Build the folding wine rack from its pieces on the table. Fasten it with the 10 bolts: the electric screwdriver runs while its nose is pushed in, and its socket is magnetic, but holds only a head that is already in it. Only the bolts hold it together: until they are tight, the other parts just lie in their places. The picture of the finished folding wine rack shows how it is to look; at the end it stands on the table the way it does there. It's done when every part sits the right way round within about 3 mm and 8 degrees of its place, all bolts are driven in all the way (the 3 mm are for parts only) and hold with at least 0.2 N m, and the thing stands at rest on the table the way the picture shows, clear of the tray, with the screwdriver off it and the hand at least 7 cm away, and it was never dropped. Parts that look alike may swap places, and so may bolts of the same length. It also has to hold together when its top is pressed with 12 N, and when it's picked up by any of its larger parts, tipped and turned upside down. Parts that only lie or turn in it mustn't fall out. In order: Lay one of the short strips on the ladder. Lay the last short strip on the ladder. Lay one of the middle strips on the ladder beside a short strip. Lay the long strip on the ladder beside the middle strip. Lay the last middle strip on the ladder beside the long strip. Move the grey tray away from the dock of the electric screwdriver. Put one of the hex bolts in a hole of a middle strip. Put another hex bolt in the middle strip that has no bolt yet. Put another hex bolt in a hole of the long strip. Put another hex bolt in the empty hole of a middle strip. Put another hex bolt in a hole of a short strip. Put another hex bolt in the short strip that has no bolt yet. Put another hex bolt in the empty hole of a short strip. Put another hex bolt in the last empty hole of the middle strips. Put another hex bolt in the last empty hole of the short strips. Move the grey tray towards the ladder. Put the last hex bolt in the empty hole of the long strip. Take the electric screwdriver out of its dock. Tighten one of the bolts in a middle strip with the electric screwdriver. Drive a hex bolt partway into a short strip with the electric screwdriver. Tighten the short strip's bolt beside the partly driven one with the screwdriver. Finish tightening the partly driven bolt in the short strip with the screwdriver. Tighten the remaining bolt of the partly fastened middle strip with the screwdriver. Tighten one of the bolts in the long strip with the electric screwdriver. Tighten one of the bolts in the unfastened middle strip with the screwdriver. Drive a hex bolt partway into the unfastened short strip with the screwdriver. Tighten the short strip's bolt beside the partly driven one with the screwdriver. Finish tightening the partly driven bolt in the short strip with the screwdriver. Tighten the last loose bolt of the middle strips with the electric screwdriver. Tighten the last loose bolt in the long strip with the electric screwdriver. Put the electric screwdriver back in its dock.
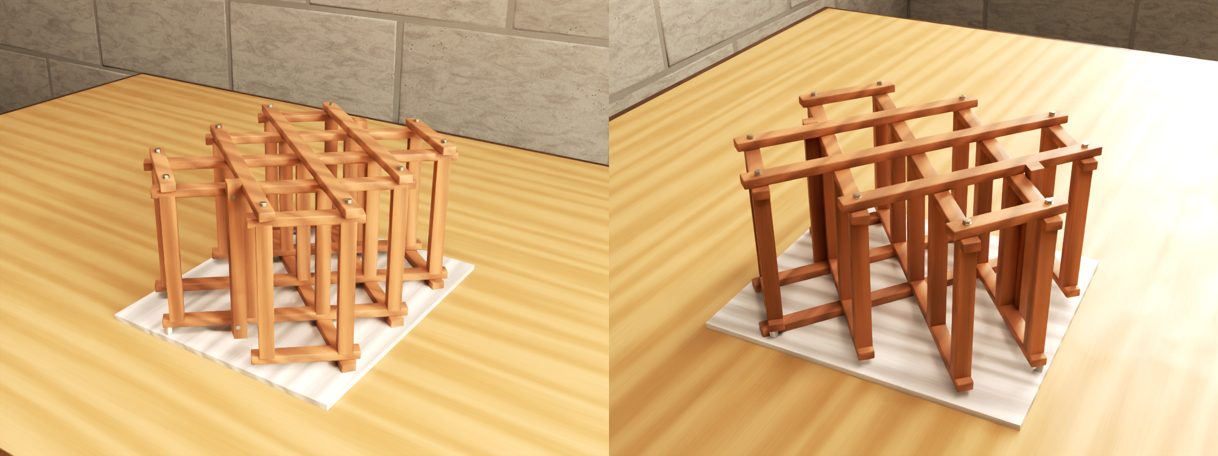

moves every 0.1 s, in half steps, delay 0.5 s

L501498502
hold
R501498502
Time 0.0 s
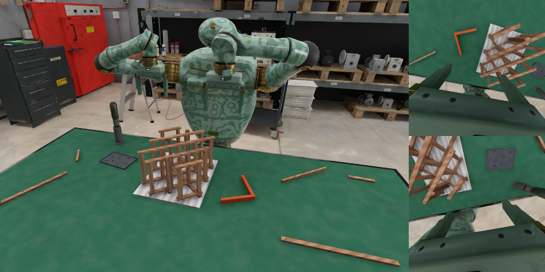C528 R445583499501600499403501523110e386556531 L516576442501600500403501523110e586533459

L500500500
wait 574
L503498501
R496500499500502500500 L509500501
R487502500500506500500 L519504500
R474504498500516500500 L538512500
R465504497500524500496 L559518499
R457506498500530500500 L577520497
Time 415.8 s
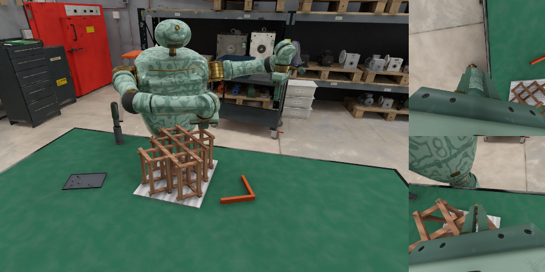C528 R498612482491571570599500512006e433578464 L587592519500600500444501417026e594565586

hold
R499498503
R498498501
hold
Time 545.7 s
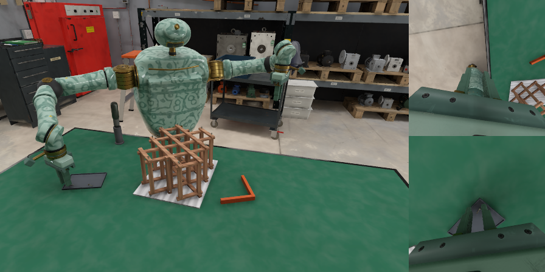C528 R367652432501600499412501548021e337576495 L587592519500600500444501417026e593564586

R502508506502490499500
R501508504
R501506504
R503506501
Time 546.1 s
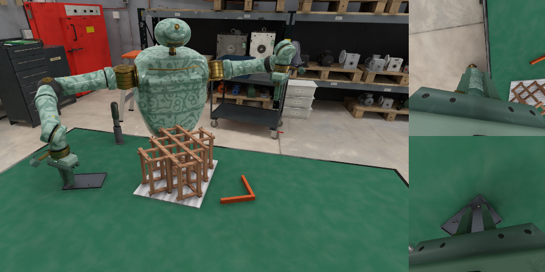C528 R369654435501600499405501532021e337576496 L587592519500600500444501417026e593564586

hold
R500504500
R498504501
hold
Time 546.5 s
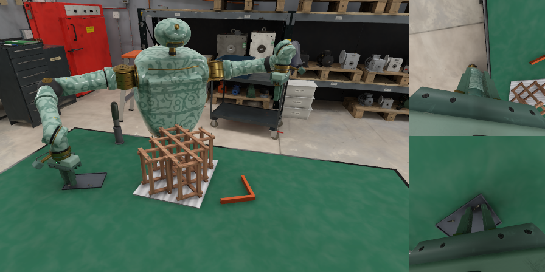C528 R369655436501600500404501528021e337577496 L587592519500600500444501417026e593564586

R498502501
R498500501498500501493
hold
hold
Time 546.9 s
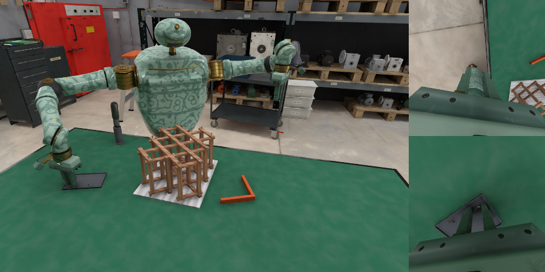C528 R369657436501600500404501528021e337577496 L587592519500600500444501417026e593564586

hold
R501500502
hold
R503500503
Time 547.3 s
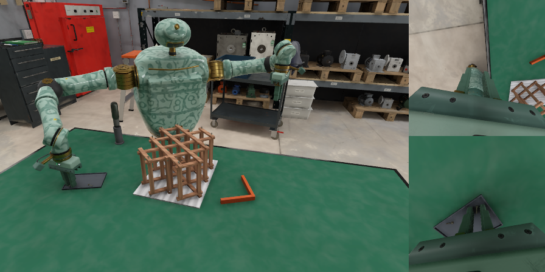C528 R369657436501600499404501528014e337577496 L587592519500600500444501417026e593564586

R506500504
R506500506
R506498506
R506498506
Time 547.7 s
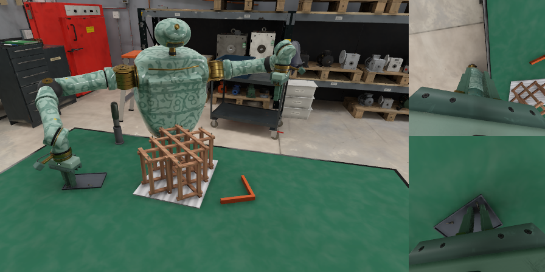C528 R369657436501600499404501528014e337577496 L587592519500600500444501417026e593564586

R506500504
R505500503
hold
R501498502500500500507
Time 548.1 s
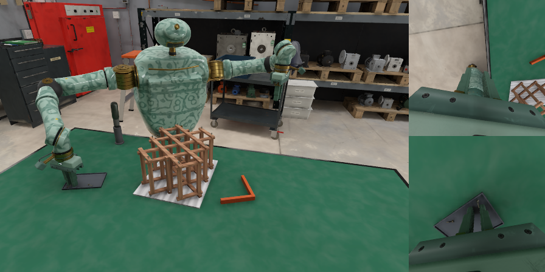C528 R370657437501600499404501528014e337577496 L587592519500600500444501417026e593564586

hold
hold
hold
R500498500
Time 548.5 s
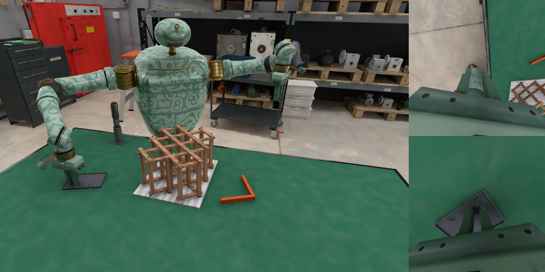C528 R371657437501600499404501528014e337577496 L587592519500600500444501417026e593564586

R501494497
R501486496
R497478491
R492474484
R493480479
R494486481
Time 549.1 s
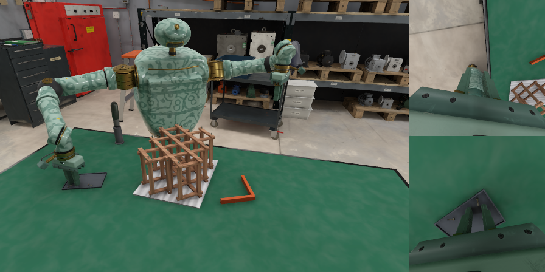C528 R371657437501600499404501528021e337577496 L587592519500600500444501417026e593564586

R497492484
R497496492
R499498496
hold
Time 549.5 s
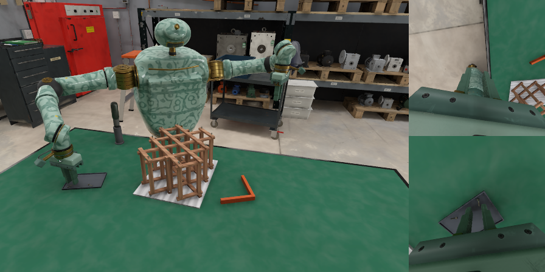C528 R371653435501600499404501528021e337576496 L587592519500600500444501417026e593564586

hold
hold
hold
hold
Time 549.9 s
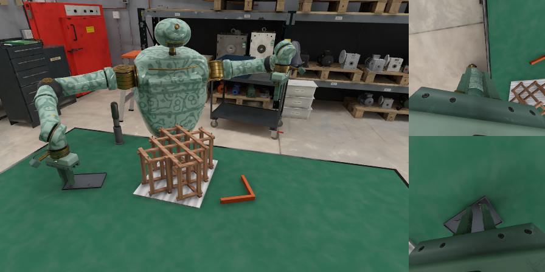C528 R370651432501600499404501528021e338576494 L587592519500600500444501417026e593564586

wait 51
R501494502
R501484502
R499478498501506497500
R499482492500516494500
R500488487499524490500
R500492487497530486500
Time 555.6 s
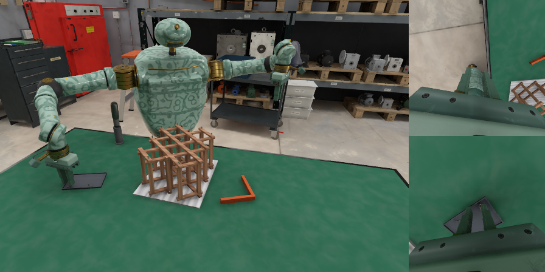C528 R370651432501600499404501528021e338576494 L587592519500600500444501417026e593564586

R503494491499534485503
R504496492499534485500
R504498494499534485495
R503498497501534485500
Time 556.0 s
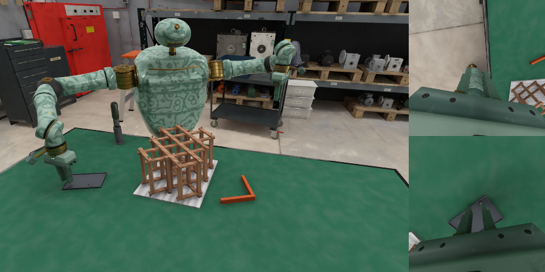C528 R370647430505600499408505538021e338576494 L587592519500600500444501417026e593564586

R506496498502534482500
R506496500502534482500
R507498502503534484497
R507498502505534484500
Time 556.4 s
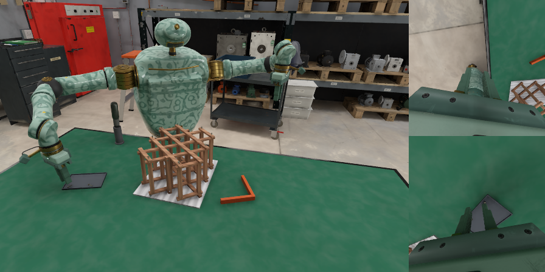C528 R371646428514599496419513557024e337576495 L587592519500600500444501417026e593564586

R508498504507532483500
R506498504507532483500
R506496506507532483497
R509496508509532482507
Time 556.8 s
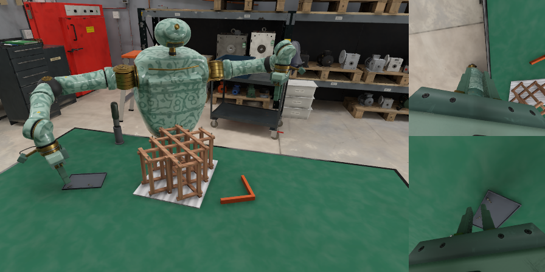C528 R372646428525596493441521578016e335576498 L587592519500600500444501417026e593564586

R510498509509532482500
R510500511511532482500
R511500513511530482500
R511498513511530482500
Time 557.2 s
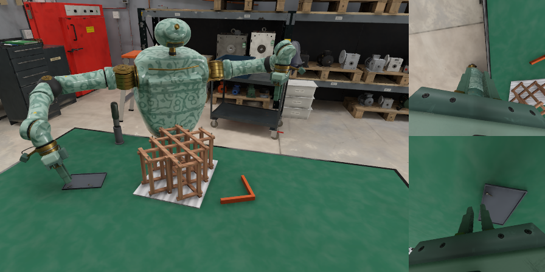C528 R373646428534594491462523590013e334576500 L587592519500600500444501417026e593564586

R510498516513530481500
R512500517513528481500
R513502519513526481500
R513504519513524483500
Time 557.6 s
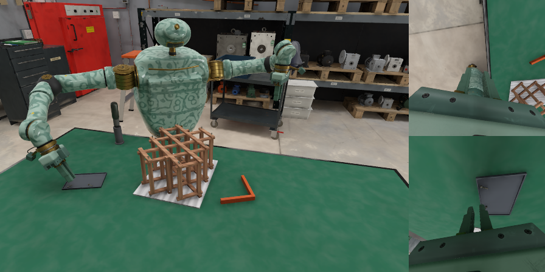C528 R376646430544589488487519597013e333575503 L587592519500600500444501417026e593564586

R512508517512520485500
R513516513508514491500
R513520508503506495500
R511518502501502497500
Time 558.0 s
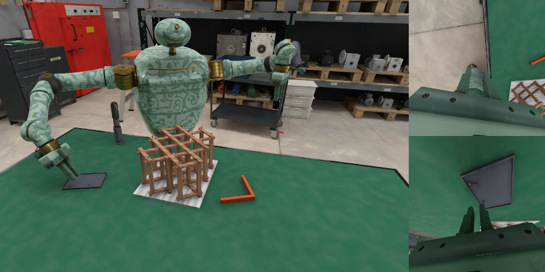C528 R378646433553584486511510599013e331574506 L587592519500600500444501417026e593564586

R504512501
hold
R500500500
hold
